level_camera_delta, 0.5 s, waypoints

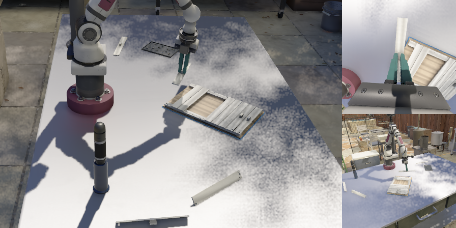R 100 831 1545, -5 99 14, 96 9 -28, 7. Camera 925, 4 56 83, 100 -7 0

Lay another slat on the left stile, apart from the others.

R604507383500531491493
